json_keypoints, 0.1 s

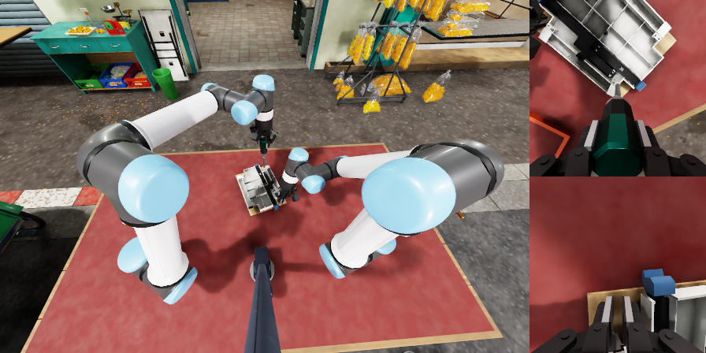R 317 -121 34, -23 20 -95, -28 92 26, 9. L 517 -39 244, -3 1 -100, 50 87 -1, 33. Camera -89 -5 852, 56 -4 -83, -6 -100 0
{"right": {"points": [343.8, -144.4, 148.7, 320.9, -134.0, 30.5, 312.7, -107.1, 38.0]}, "left": {"points": [520.6, -39.8, 363.5, 530.7, -16.3, 243.4, 504.2, -62.2, 243.8]}}

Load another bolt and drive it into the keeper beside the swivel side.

{"right": {"points": [343.4, -144.1, 141.9, 319.8, -133.6, 23.8, 311.4, -106.1, 31.6]}, "left": {"points": [519.6, -39.8, 366.5, 521.5, -30.4, 246.5, 511.4, -48.0, 246.7]}}
